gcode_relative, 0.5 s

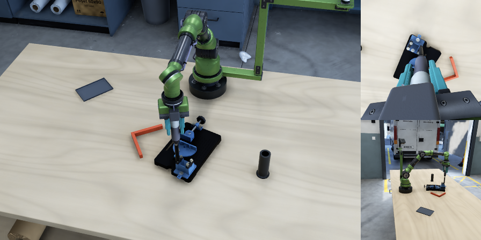R 511 2 238, 4 1 -100, 34 -94 0, 34. Camera 1487 334 1287, -68 -22 -70, -26 97 -5

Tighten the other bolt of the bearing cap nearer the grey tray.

G91 G1 X-0.6 Y0.1 Z-2.5 A0.0 B0.0 C0.0 S0.1
